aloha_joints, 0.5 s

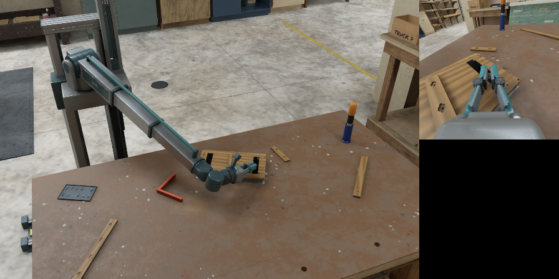R joints -26 74 255 254 82 -82 78, 808 622 68, -35 92 -17, 94 34 -4, 6. Torso joints 640. Base. Camera 2114 -33 1209, -78 27 -56, 34 94 -2
[-0.457, 1.294, 0.255, 0.254, 1.437, -1.431, 1.354, 0.06, 0.640, 0.000, 0.000, 0.000]

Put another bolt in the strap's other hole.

[-0.455, 1.287, 0.256, 0.255, 1.439, -1.433, 1.347, 0.00, 0.640, 0.000, 0.000, 0.000]
